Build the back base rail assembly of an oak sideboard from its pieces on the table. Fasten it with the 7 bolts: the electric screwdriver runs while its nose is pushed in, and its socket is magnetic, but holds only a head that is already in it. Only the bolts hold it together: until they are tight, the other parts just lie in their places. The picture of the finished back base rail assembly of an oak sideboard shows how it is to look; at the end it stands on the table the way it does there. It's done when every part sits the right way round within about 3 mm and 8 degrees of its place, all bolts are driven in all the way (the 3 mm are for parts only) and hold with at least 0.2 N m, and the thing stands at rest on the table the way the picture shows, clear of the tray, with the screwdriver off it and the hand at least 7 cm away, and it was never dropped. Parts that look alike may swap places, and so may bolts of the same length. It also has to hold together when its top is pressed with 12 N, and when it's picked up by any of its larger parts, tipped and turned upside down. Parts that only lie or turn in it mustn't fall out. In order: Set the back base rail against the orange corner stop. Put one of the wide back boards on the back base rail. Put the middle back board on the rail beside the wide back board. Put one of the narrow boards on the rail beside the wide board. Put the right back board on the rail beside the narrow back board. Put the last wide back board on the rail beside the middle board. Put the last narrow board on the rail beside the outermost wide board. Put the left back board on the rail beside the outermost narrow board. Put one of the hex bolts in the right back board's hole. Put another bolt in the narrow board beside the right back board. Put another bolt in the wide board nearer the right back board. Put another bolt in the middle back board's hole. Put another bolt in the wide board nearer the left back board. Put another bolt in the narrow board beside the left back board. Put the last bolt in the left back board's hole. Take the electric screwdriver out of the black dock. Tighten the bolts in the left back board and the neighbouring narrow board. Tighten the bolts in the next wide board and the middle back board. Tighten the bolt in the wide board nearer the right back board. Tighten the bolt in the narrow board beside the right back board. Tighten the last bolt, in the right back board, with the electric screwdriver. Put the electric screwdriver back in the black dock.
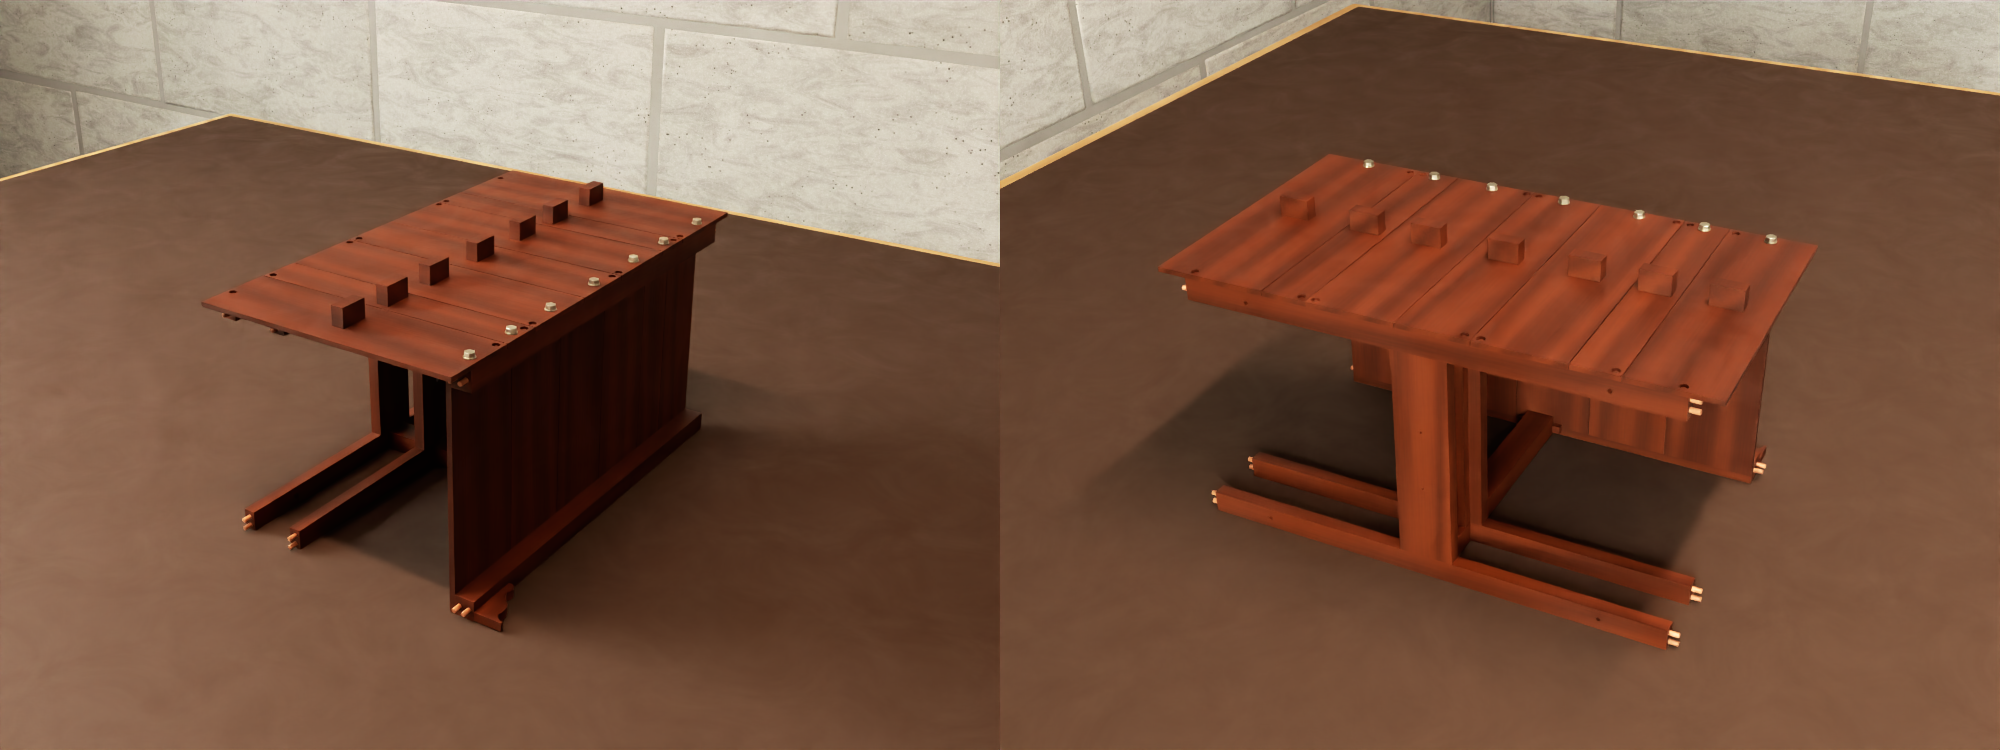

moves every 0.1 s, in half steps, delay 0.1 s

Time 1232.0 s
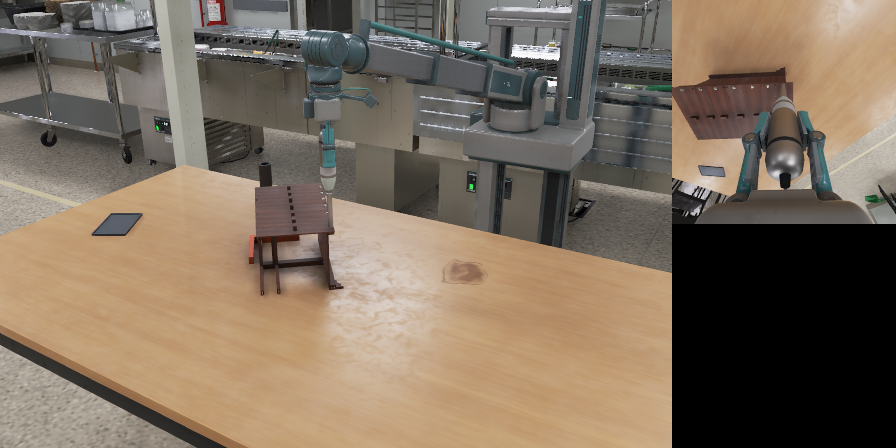C523 R496611594500600500514500401034e510561613

hold
hold
hold
R501514498
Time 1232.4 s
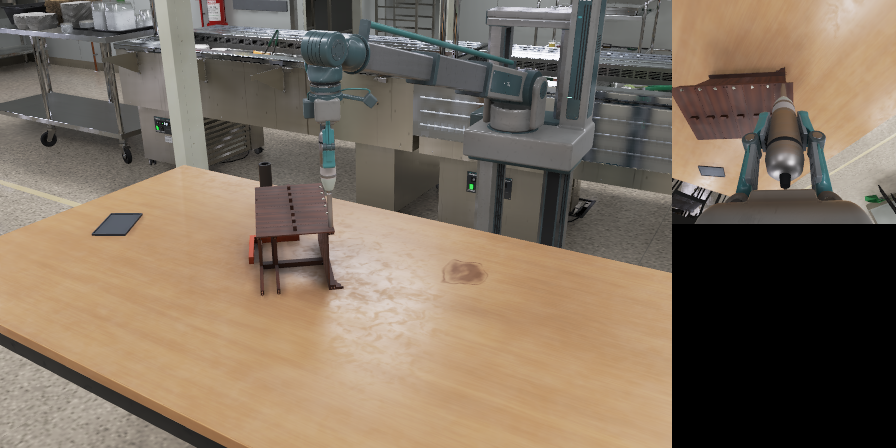C523 R496611594500600500514500401034e510561613

hold
hold
R499514498
hold
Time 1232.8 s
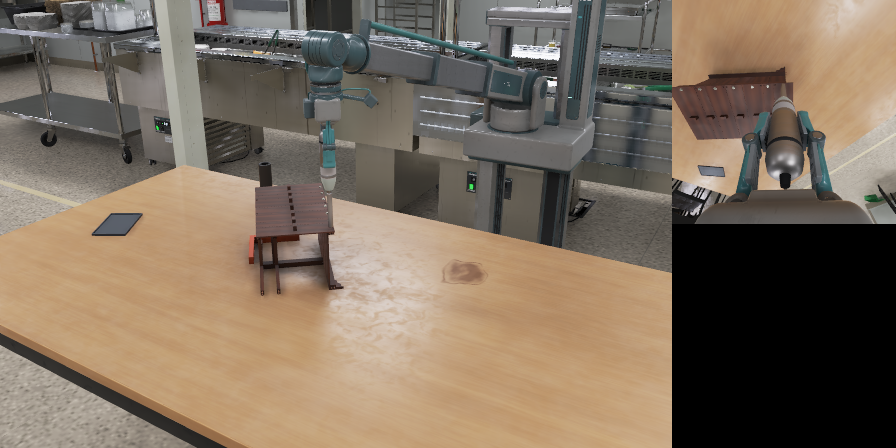C523 R496611594500600500514500401034e510561614

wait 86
R498512499498500499500
R498506508492500498500
R496502520484500497500
R495502538472500496500
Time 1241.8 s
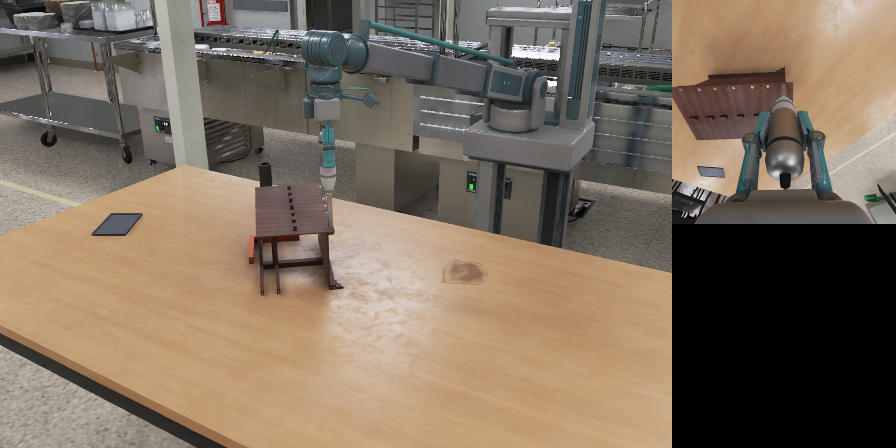C523 R496611594500600498514498401034e510561614

R493506552462500495500
R490512562456500495500
R488516565454500494500
R490518562456502495500
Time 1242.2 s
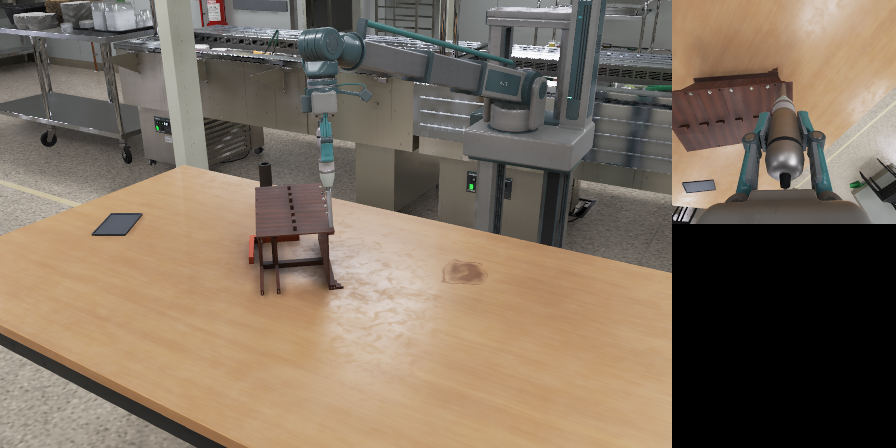C523 R495611601503598482514482403034e508562630

R491518556460502494500
R495512538471502498500
R496502520485500500500
R499488496504500501500
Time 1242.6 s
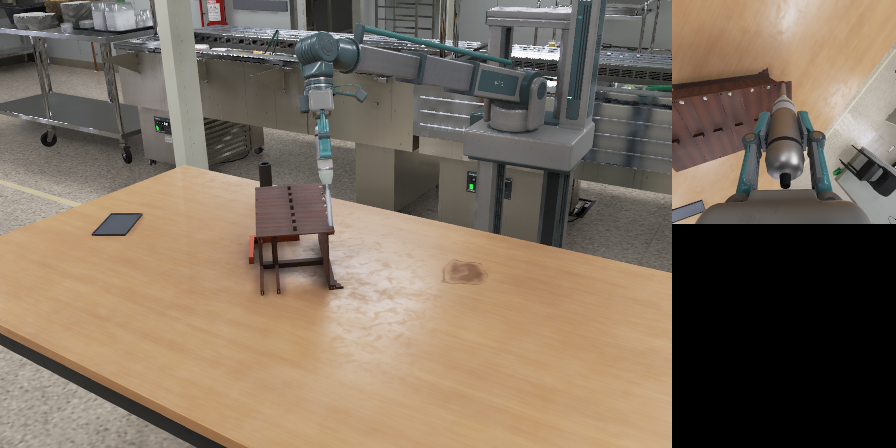C523 R493613610506591460512459410034e506568650

R498474487514500502500
R491458508516504503500
R481448540514508502500
R470440579510510501500
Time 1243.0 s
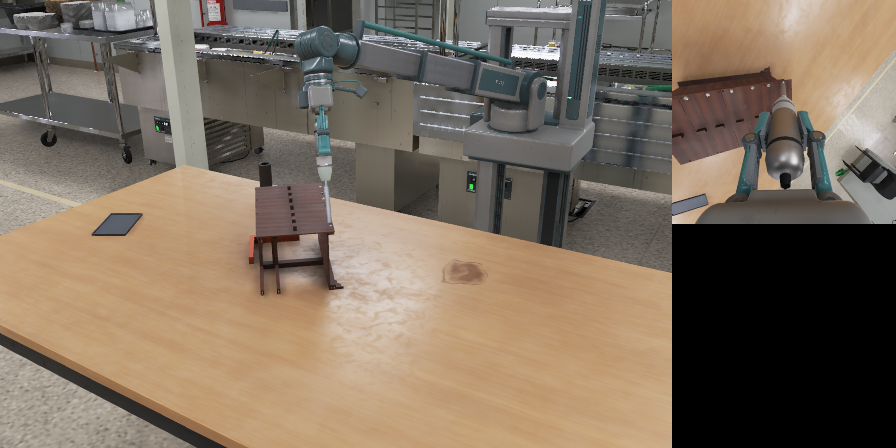C523 R493610610505594465512465407034e506564648

R460436603510514501500
R455440620510514501500
R452450632510516501500
R447464639510516501500
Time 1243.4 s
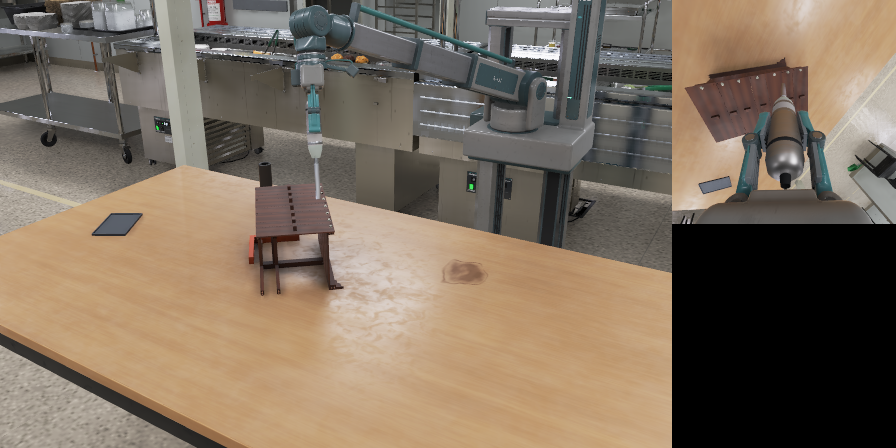C523 R487601625502595470505470405034e503555657

R444476644510516501500
R443490648511514499500
R443502648511514499500
R443512646511514499500
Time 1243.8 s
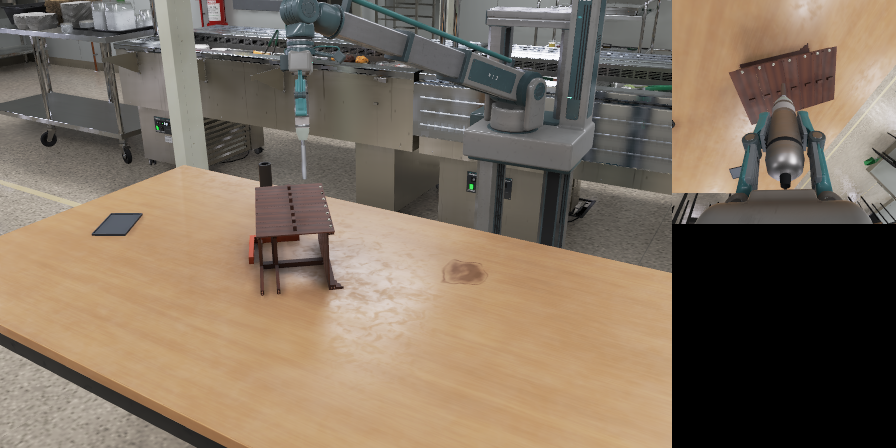C523 R478597647500597475498475403034e497551674

R444520644511516499500
R444526642511516499500
R444528638511516499500
R444530638511516499500
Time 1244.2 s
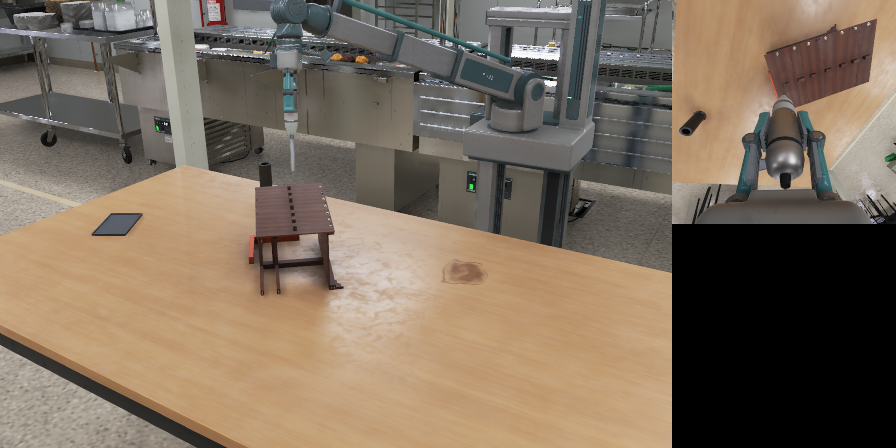C523 R471600666499598479491479403034e491553691

R446532638511516499500
R445532640511516499500
R444532642511516499500
R443530639511514499500
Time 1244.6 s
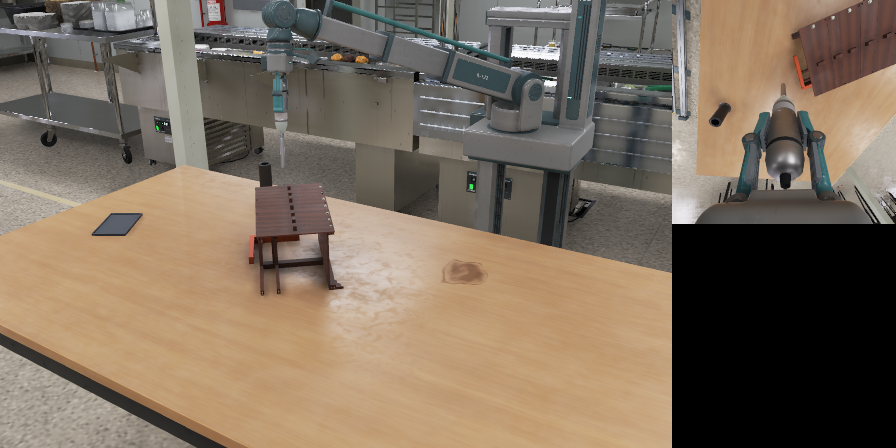C523 R461606690498599486481485403034e484557707

R444530638511514499500
R446528636511514499500
R448530637511516497500
R447530639509516497500
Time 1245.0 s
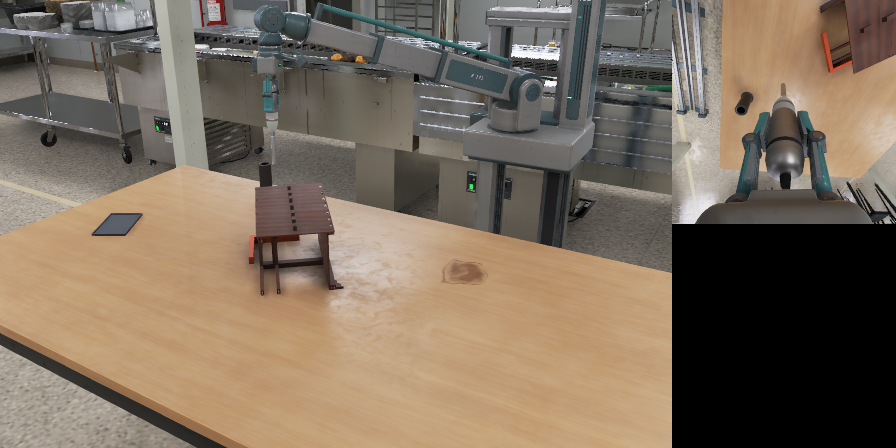C523 R452611710498600491474491404034e476561723

R444534642509516497500
R444534642509516497500
R451538634509514497500
R466550598509510498500
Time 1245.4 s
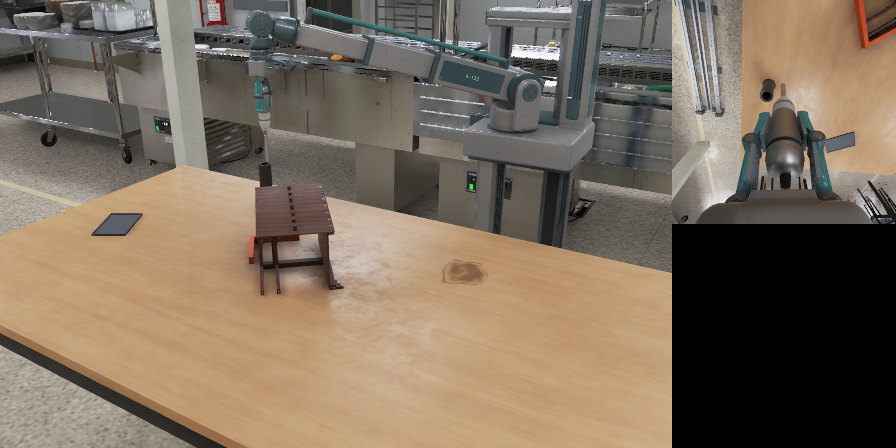C523 R445615729499600495467495406034e468566739

R479568561
R492582527
R498586508
R502584501
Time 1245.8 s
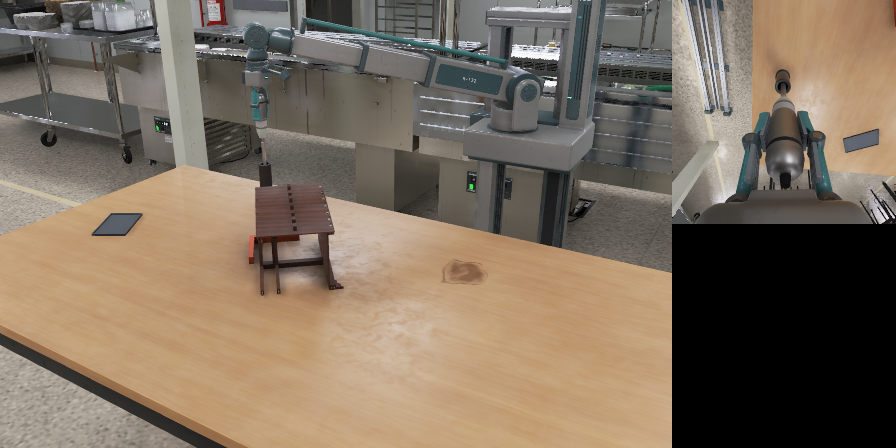C523 R440626742500600499463499407034e464574748

R503578497
R502572494
R501566496
R499556498
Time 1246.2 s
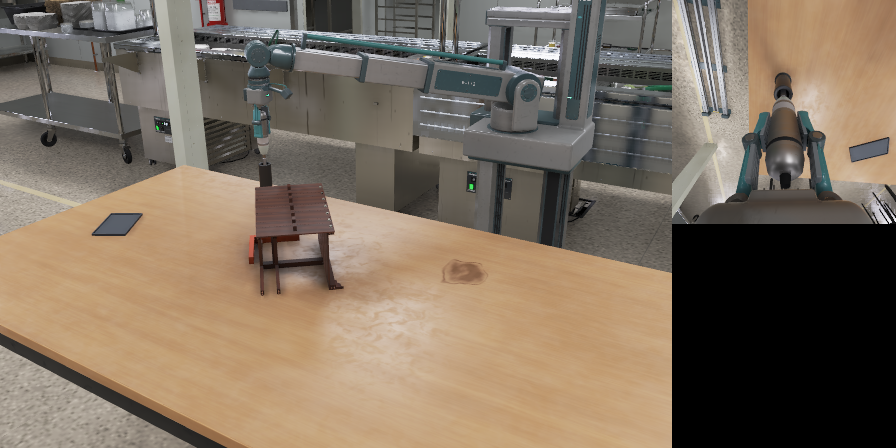C523 R441639741500600499463499407034e465585748

R500546500
R500528500
hold
hold
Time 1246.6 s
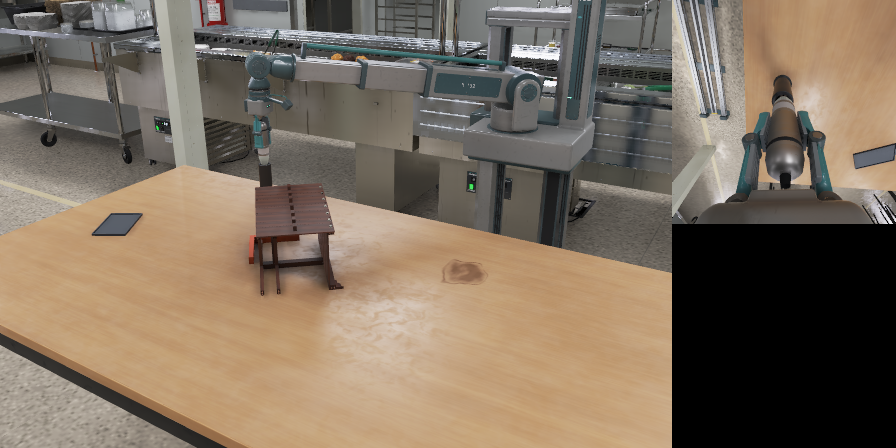C523 R441646741500600499463499407034e465592748

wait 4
R500498500
R500502500
R500504500
R501508498500502500500
R502508499
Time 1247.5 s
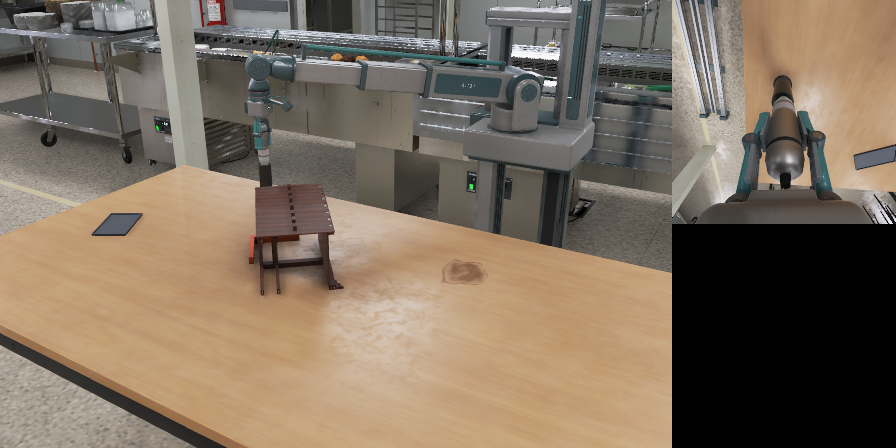C523 R441647741500600499463499407034e465593748

R502510499
R501496498
hold
hold
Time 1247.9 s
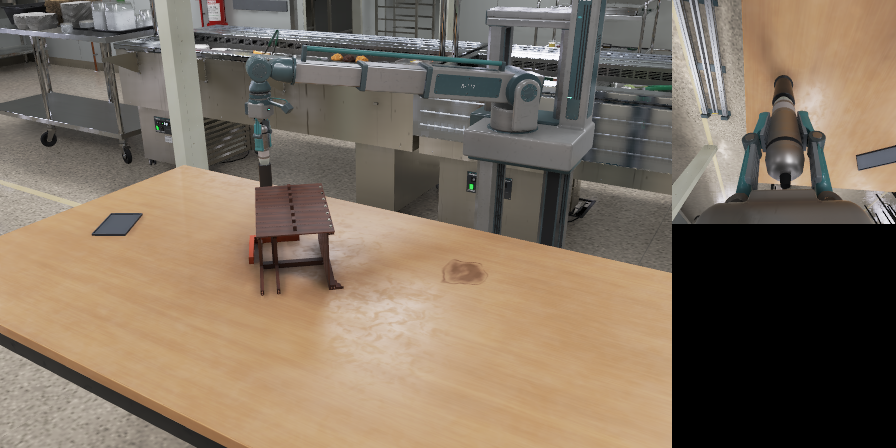C523 R441648742499600500462500408034e465594748

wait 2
R501496498
hold
R501498498498500499522
hold
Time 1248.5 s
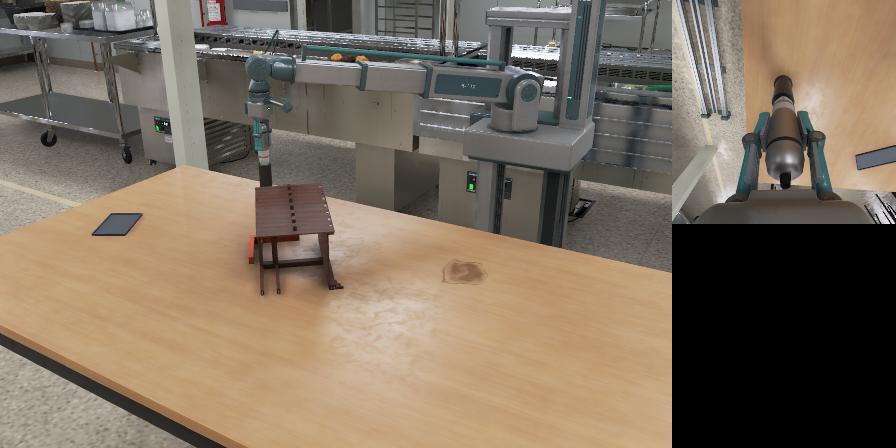C523 R441647741500600500462500408034e465594748

hold
hold
hold
hold
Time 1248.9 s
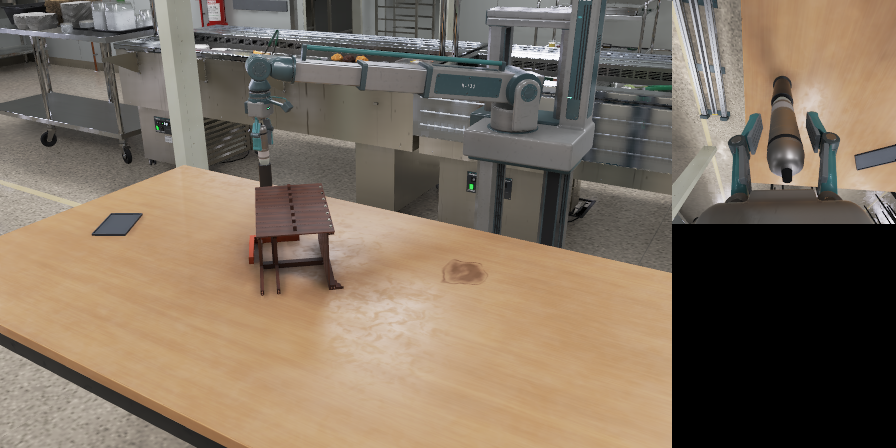C523 R441647741500600499462499408056e465593748

R500492500
R499478498
R501456498
R501432498
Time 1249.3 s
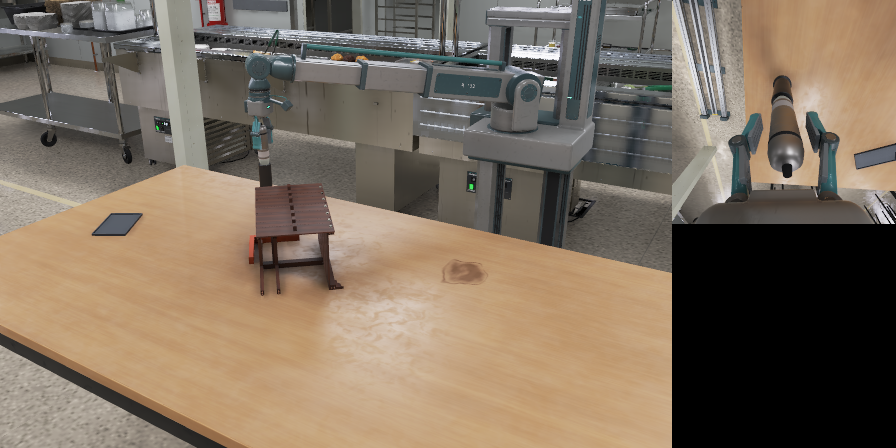C523 R441645741500600499462499408056e465593748

R502412501
R500398500
R502396501
R502406501
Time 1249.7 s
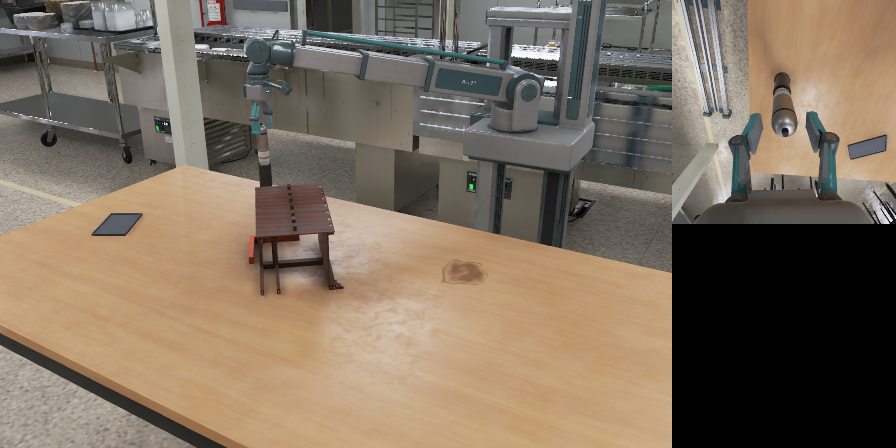C523 R441632741500600499462499408056e464582747

R502430501
R500458500
hold
hold
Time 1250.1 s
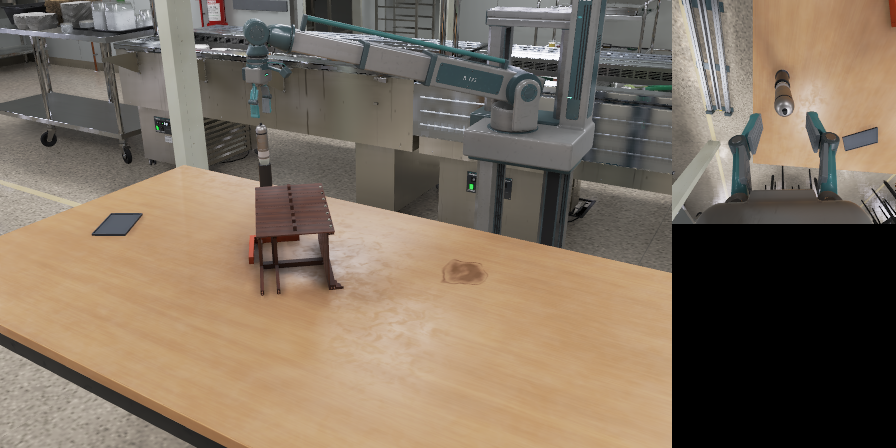C523 R441622741500600499462499408056e464572747

hold
R500498500
hold
hold
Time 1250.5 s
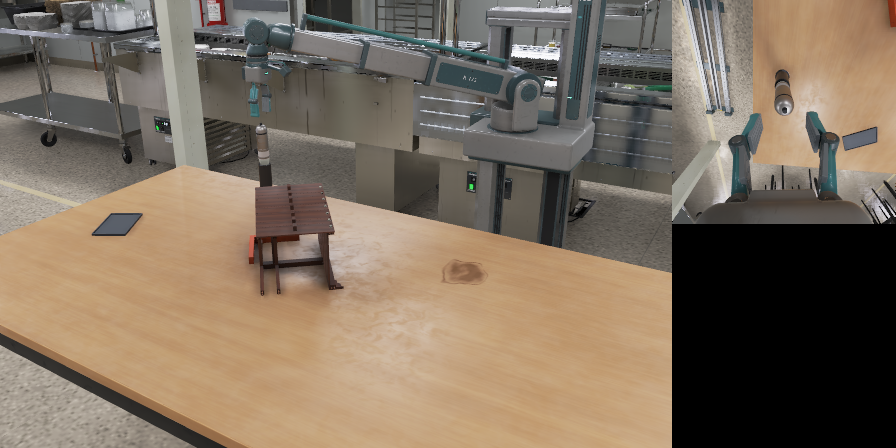C523 R441621741500600499462499408056e464571747

hold
hold
hold
hold
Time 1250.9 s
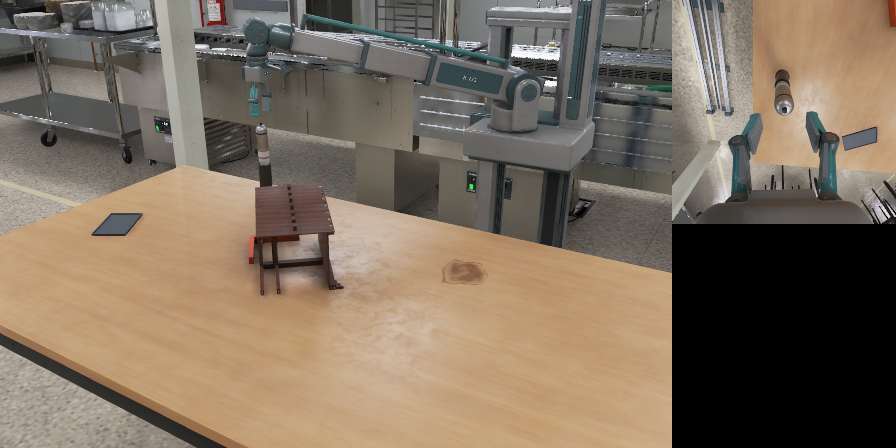C523 R441621741500600499462499408056e464571747

done
